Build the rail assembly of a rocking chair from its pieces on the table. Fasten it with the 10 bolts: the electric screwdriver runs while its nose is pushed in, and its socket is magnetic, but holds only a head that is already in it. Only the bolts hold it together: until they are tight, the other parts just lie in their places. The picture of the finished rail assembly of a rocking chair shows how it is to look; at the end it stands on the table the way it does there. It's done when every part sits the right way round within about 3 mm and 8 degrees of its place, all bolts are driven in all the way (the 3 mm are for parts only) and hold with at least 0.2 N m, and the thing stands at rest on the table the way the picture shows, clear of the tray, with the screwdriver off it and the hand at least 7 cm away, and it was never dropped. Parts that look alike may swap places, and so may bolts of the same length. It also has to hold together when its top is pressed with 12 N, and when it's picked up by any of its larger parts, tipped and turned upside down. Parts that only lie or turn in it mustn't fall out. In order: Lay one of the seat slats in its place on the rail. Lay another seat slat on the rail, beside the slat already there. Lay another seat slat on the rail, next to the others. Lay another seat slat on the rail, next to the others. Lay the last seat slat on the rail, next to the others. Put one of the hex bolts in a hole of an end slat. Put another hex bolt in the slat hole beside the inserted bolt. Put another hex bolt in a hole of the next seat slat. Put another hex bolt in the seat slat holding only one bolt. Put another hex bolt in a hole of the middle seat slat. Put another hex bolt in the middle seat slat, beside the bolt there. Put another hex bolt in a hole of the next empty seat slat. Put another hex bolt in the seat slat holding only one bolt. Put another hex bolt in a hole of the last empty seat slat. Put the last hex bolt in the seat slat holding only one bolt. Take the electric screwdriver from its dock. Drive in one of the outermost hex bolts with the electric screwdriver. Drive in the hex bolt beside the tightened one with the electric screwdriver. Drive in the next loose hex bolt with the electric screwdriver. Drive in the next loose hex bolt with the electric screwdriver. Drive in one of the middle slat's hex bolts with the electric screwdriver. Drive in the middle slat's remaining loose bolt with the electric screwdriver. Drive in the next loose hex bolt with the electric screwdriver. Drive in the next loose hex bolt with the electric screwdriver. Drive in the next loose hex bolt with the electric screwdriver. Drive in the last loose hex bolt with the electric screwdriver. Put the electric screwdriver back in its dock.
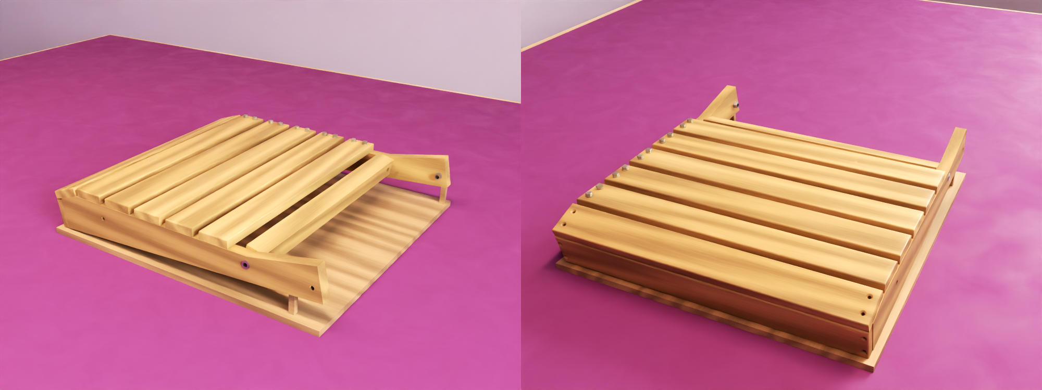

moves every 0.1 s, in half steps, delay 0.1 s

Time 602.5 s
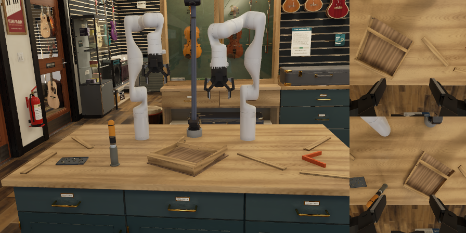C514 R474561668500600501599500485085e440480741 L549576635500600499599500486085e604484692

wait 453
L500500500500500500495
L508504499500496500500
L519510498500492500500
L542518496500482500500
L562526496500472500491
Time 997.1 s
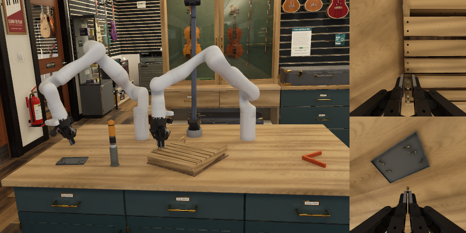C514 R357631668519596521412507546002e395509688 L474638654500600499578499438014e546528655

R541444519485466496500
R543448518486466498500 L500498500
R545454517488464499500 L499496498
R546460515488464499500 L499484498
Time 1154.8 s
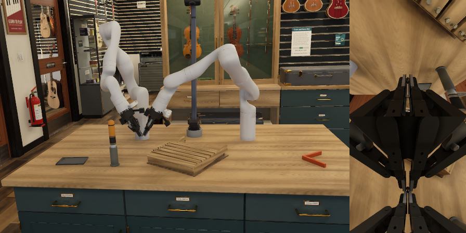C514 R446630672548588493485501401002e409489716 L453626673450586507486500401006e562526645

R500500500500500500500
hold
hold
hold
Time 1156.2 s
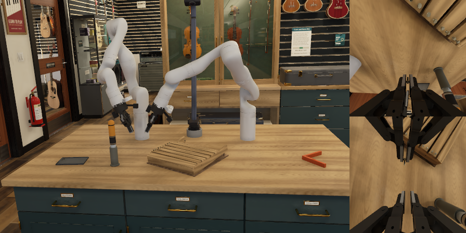C514 R432623671535593490493491401011e417484726 L457620673453588507492503400006e565523646

R423508489488482532500 L537486514512472482500
R420510488488482532500 L537494514512470482500
R415512487490482531500 L537500510511468480500
R413516486492480530500 L537502510509470481500
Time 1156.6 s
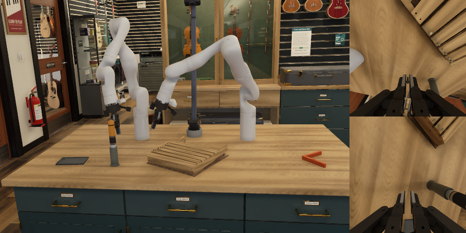C514 R413624668513598484511482402011e420483728 L466618676464593504517511402006e566515653

R409518484492478532500 L538506507507470482500
R408520484492478532500 L537508505507468482500
R406518485493478529500 L538510503507468482500
R403520489495478528500 L538510503505468482500
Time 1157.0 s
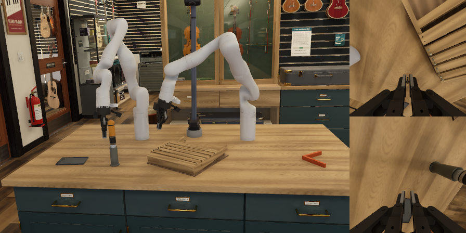C514 R396628665497598480528481406011e418484726 L473619677475597503538513408006e564513656

R402522487497476528500 L537512499503468483500
R402526487499476527500 L538516496503468481500
R399528486500476524500 L540518495503468481500
R399530484501476522500 L539522494502468484500
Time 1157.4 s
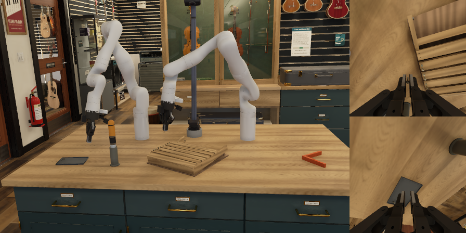C514 R375632662483596476547486413011e411487720 L481622676487599501560509420006e562511660

R399534486502476519500 L537530494500470485500
R402540487503476516500 L532532494498474486500
R410544490504478514500 L524530496500480489500
R419544490505480511500 L516528497499488494500
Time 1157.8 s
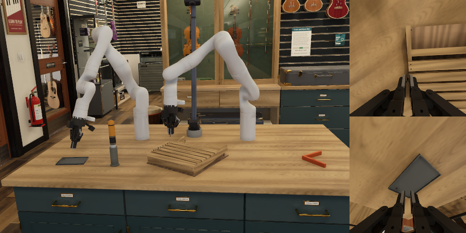C514 R353641659476593474564495423011e394496713 L489629674498600499577501436006e559511662

R435538492503484507500 L507524497500494496500
R455528496502490505500 L503520501
R477514497 L500512500
R493504499501498502500
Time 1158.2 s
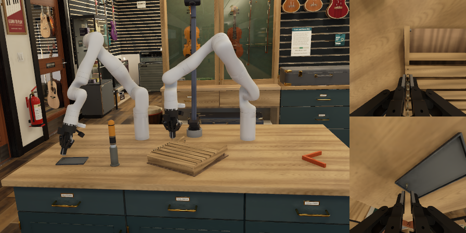C514 R342647658474593474570500429011e386502711 L490633674500600499578499438006e556513662

hold
R500500500
hold
hold
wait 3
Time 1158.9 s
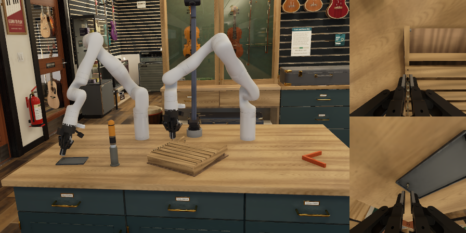C514 R342647658474593474571500429011e386502710 L490633674500600499578499438006e556513662

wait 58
R500502500 L500502500
R500508500 L500506500501500502500
R500514500 L502508499
R500516500 L501510497501500502500
R500514500 L499510498501500502500
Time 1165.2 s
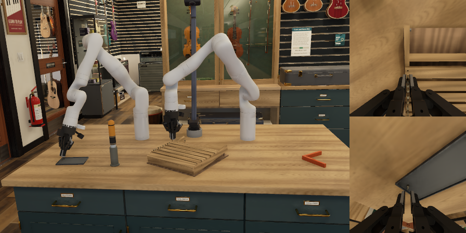C514 R342649658474593474571500429011e385503709 L490634674499600499578500438006e557513661

R500512500 L502508499
R500508500 L502506499
R500506500
R500506500 L500504500
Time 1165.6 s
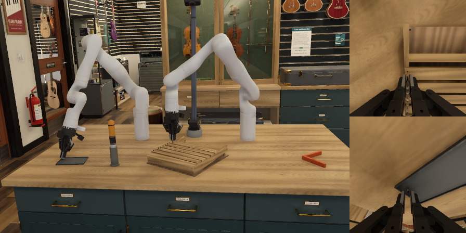C514 R342651658474593474571500429011e384505707 L490636674498600500578501438006e557514660

R500506500
R500506500 L501502502
R500504500 L499502503
R501504502500500500495 L498504501
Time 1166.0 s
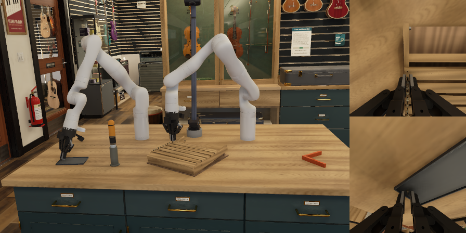C514 R342652658474593474571500429011e384505706 L490636674498600499578501438006e557514661

R500502500
L498500496
L501498497
L503500501
